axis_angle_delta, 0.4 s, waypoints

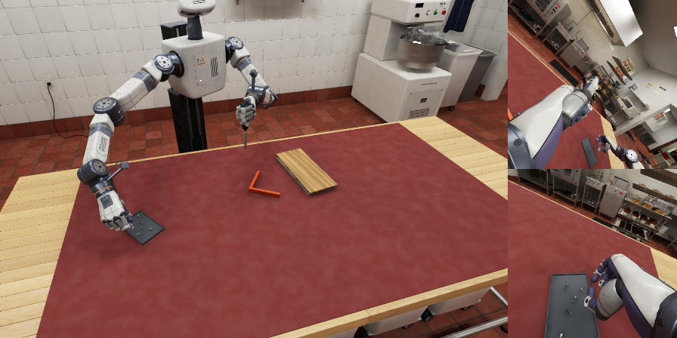R 557 -708 51, 22 27 -94, 91 -40 10, 2, tips 18 34 106, 18 59 108, 6 43 74, -10 40 66, -21 39 60. L 581 -251 329, -16 -99 0, -99 16 0, 0, tips 65 -95 79, 22 -46 78, 5 -44 78, -12 -44 78, -30 -52 80. Base. Camera 1376 -936 833, -57 57 -59, 71 70 0

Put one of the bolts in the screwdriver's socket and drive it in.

right position: 0.6 -0.6 -3.2; rotation: -0.06 -0.17 -0.98 2.5; gripper: 0.2; thumb: 0.0 0.0 0.0; index: 0.1 0.0 0.0; middle: 0.0 0.0 0.0; ring: 0.0 0.0 -0.1; little: 0.0 0.0 0.0
left position: 0.0 0.0 0.1; rotation: 0.86 -0.32 -0.39 0.2; thumb: -0.1 -0.1 0.0; index: 0.1 -0.1 -0.4; middle: 0.0 -0.1 -0.4; ring: 0.0 0.0 -0.2; little: 0.0 0.0 0.0
